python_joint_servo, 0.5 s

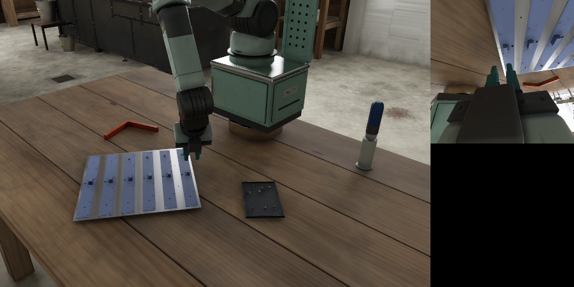R joints 2 60 31 108 -52 57 11, 359 57 65, -26 -37 -89, 82 -57 0, 20. Camera 975 748 609, -63 -61 -48, -70 72 0
arm.servo_j([0.032, 1.048, 0.540, 1.894, -0.914, 0.990, 0.192])
arm.gripper.move(0.020)

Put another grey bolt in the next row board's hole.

arm.servo_j([-0.225, 1.107, 0.545, 1.844, -0.965, 1.164, 0.133])
